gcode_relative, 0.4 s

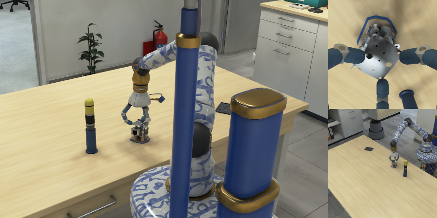R 517 -112 74, -3 8 -100, -46 89 8, 49, tips 0 -33 135, 28 17 134, -28 16 134. Base. Camera -746 758 884, 71 -56 -43, -61 -79 3

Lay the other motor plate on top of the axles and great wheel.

G91 G1 X-0.3 Y0.6 Z-7.5 A1.7 B1.1 C0.0 S34.8
